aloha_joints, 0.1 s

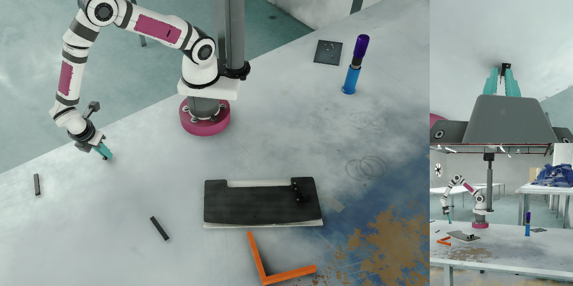R joints 44 44 107 -26 50 -37, 221 -263 21, -26 4 -97, -17 -98 0, 11. Camera 812 264 857, -63 -18 -76, -21 98 -6
[0.771, 0.768, 1.860, -0.457, 0.866, -0.642, 0.14]

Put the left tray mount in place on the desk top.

[0.773, 0.782, 1.865, -0.456, 0.843, -0.630, 0.14]
